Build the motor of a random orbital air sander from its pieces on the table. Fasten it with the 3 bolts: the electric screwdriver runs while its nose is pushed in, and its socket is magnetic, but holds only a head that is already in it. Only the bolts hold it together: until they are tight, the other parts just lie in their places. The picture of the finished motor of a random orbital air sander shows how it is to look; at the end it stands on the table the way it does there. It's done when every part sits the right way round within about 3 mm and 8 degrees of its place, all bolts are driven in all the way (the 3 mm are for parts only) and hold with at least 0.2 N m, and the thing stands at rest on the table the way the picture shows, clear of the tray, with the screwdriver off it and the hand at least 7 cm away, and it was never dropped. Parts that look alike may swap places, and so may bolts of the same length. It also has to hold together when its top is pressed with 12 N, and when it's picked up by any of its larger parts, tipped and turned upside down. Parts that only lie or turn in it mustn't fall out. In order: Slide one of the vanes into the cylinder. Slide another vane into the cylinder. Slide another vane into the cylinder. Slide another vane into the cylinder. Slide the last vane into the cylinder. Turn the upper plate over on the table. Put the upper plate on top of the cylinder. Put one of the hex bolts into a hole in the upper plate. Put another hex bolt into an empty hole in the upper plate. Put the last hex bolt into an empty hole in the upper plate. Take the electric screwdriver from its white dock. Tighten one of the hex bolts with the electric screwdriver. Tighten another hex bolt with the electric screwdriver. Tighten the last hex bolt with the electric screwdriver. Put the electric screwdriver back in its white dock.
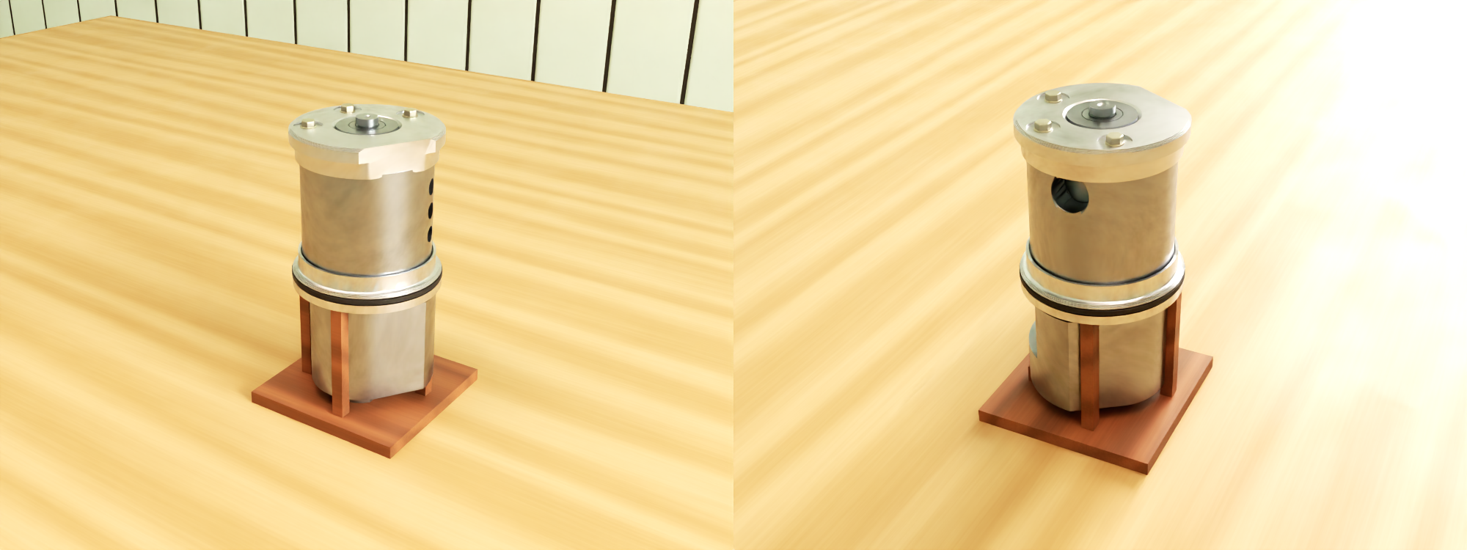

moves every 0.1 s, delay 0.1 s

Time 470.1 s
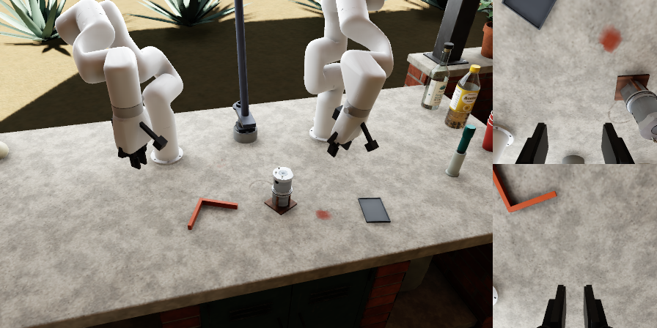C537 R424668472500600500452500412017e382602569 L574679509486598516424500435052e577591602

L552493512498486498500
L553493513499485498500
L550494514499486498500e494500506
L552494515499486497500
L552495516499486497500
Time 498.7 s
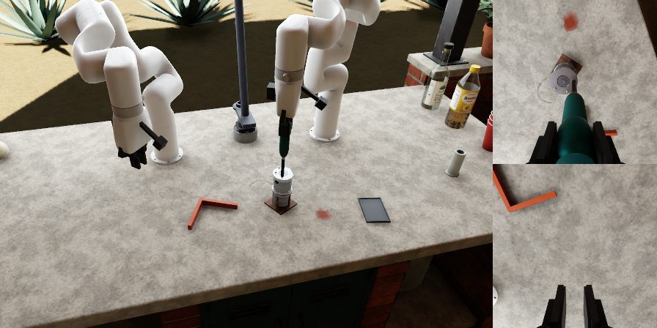C537 R424668472500600500452500412017e382602569 L527653495501600498475499403034e579594589

hold
L501505500
hold
hold
L501505500
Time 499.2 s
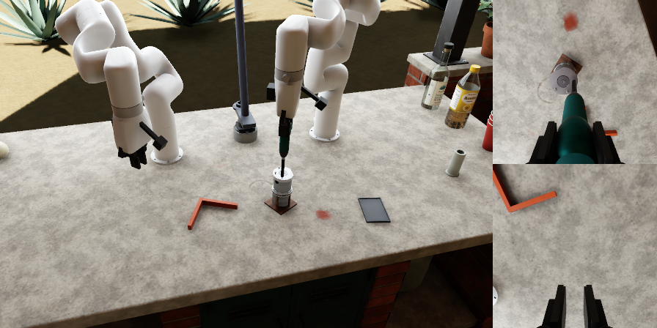C537 R424668472500600500452500412017e382602569 L527653495501600499476499403034e579594588

hold
L501506500
hold
hold
hold
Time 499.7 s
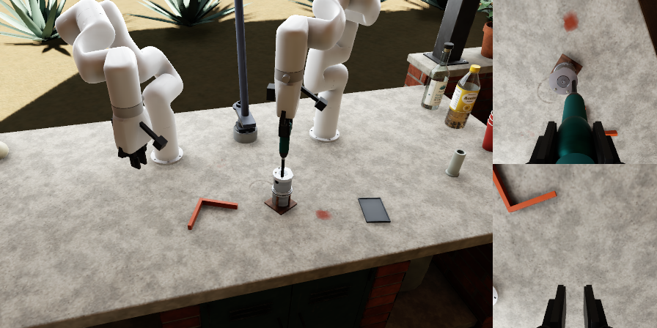C537 R424668472500600500452500412017e382602569 L527654495501600499476499403034e579594588

hold
hold
L501506500
hold
hold
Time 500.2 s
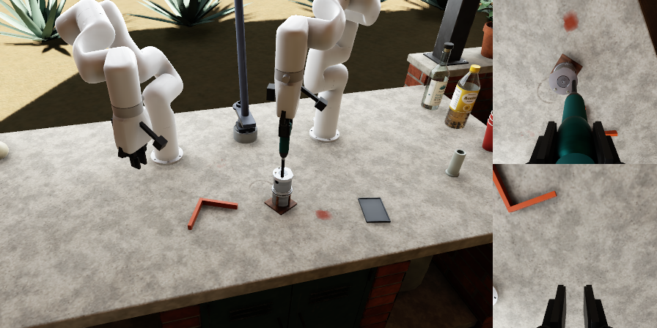C537 R424668472500600500452500412017e382602569 L527654495501600499476499403034e579594588

hold
hold
hold
hold
hold
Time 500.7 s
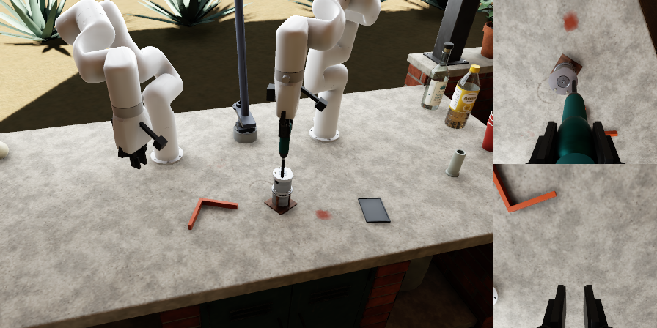C537 R424668472500600500452500412017e382602569 L527654494501600499476499403034e579594588

hold
L501506500
hold
hold
hold
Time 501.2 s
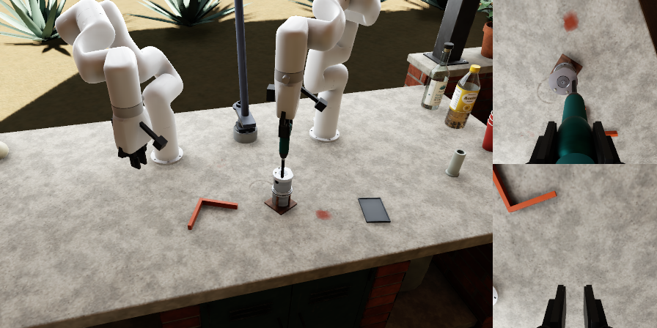C537 R424668472500600500452500412017e382602569 L527654494501600499476499403034e579594588

hold
hold
hold
hold
hold
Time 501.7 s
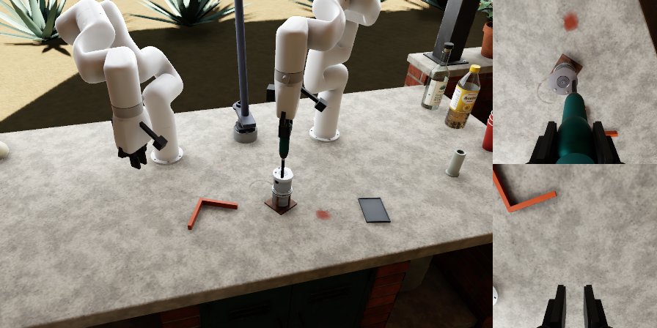C537 R424668472500600500452500412017e382602569 L527654494501600499476499403034e579594588

L501506500
hold
hold
hold
hold
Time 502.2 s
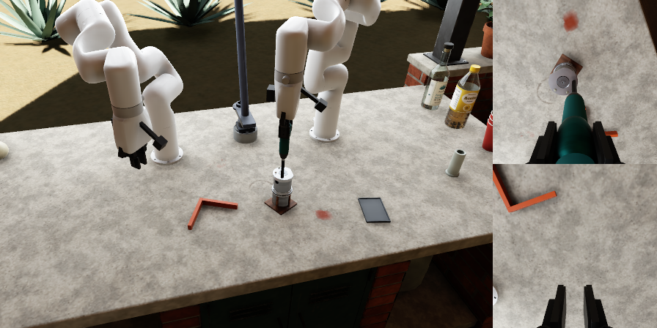C537 R424668472500600500452500412017e382602569 L527655494501600499476499403034e579594588

hold
hold
hold
hold
hold
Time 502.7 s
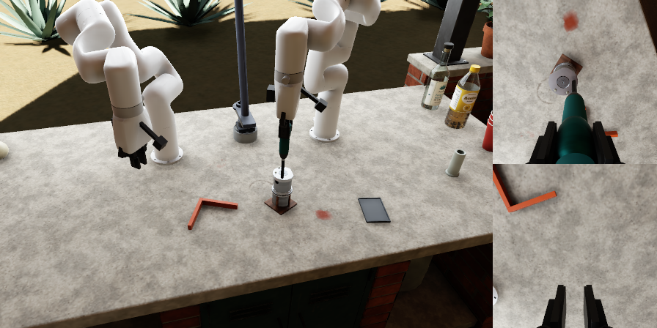C537 R424668472500600500452500412017e382602569 L527655494501600499476499403034e579594588

L501505500
hold
hold
hold
L501505501
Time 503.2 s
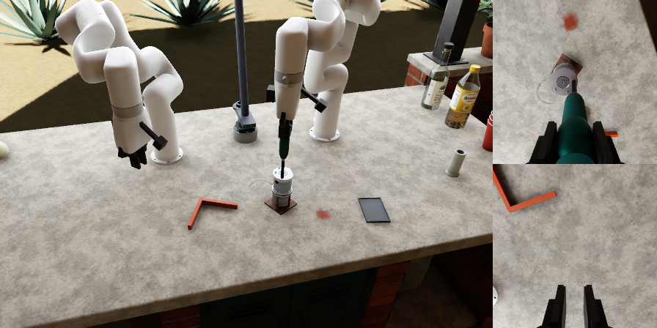C537 R424668472500600500452500412017e382602569 L527655494501600499476499403034e579594588

hold
hold
L501505500
hold
hold
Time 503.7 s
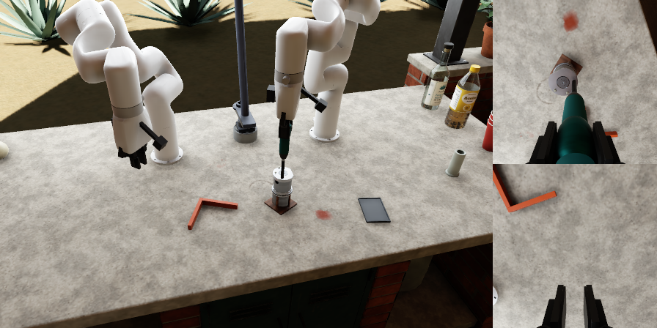C537 R424668472500600500452500412017e382602569 L527655495501600498476499403034e579593589

hold
L501505500
hold
hold
hold
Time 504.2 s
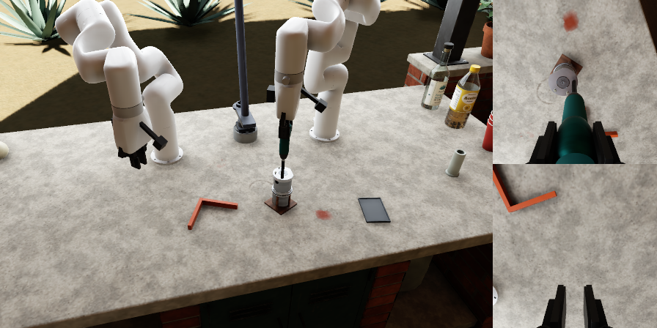C537 R424668472500600500452500412017e382602569 L527655494501600499476499403034e579594589

hold
hold
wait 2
Le495499504
L501504500
L501501501
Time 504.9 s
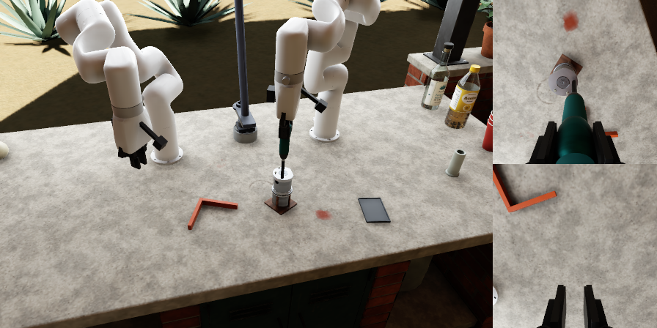C537 R424668472500600500452500412017e382602569 L527655494501600499476499403034e578593589

L501497500
L501491500
L499488502
L496485505
L491491509
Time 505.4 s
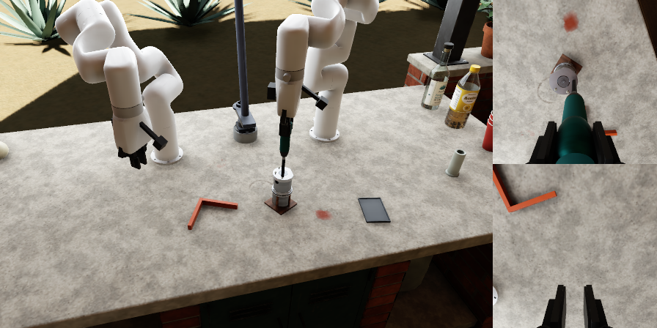C537 R424668472500600500452500412017e382602569 L527651495501600498476498403034e577593590

L488495512
L489499512
L492502508
hold
hold
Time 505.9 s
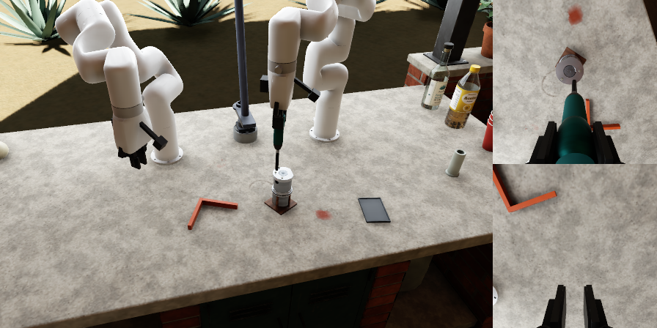C537 R424668472500600500452500412017e382602569 L523650500501600498476499403034e576593593

hold
L500499500
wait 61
L500502501
L499504502
L500505501
L500504500
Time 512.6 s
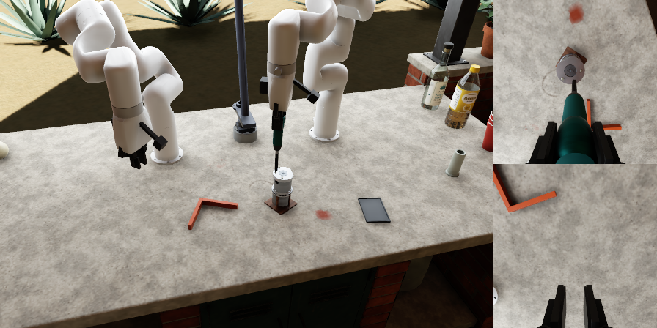C537 R424668472500600500452500412017e382602569 L523652500501600499476499403034e576593593

L500505500
L500507500
hold
hold
L500503501
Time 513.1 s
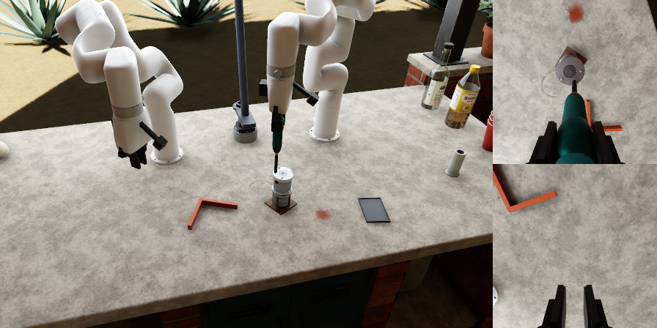C537 R424668472500600500452500412017e382602569 L522653500501600498476499403034e576593593

L501505501
L501505501
L501505500
L500505500
hold
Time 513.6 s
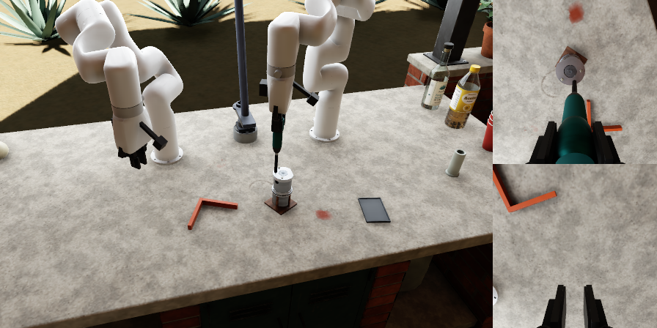C537 R424668472500600500452500412017e382602569 L522653500501600498476499403034e576593593

hold
L500505500
hold
L501505500
hold
